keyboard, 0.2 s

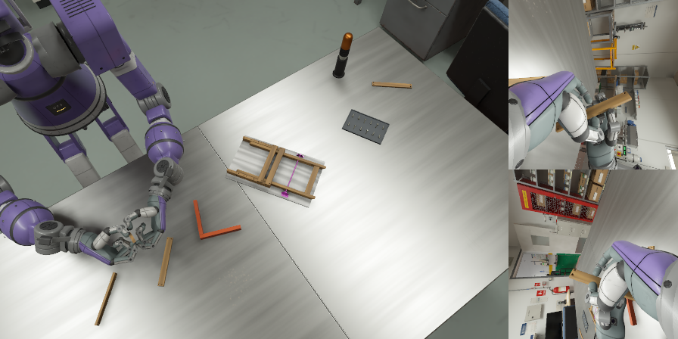R -338 887 259, 88 -20 43, 47 50 -73, 6, tips 17 33 107, 18 61 107, 6 45 63, -10 43 56. L -357 911 264, -68 -33 -65, -47 -49 74, 18, tips 17 -24 106, 17 -70 108, 6 -43 75, -10 -40 66. Base. Camera 1100, -3 89 45, 100 3 0

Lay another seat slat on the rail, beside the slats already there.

R> x6 L> a3 s2 x1
